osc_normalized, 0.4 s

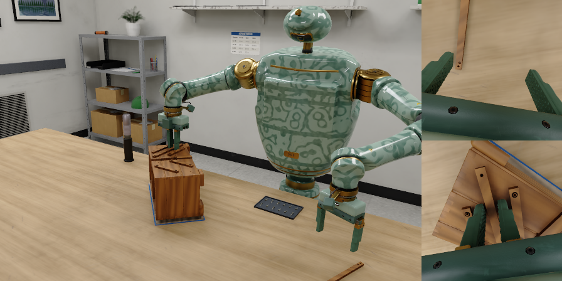R 421 -368 176, 0 0 -100, 2 100 0, 18. L 537 271 78, 0 0 -100, -40 -92 0, 100. Base. Camera 1435 420 626, -81 -50 -32, -53 85 2

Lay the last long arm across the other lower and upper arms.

[-0.002, 0.007, 0.120, -0.001, 0.003, 0.000, 0.23, 0.000, 0.000, 0.000, 0.000, 0.000, 0.000, -0.81, 0.000, 0.000, 0.000]
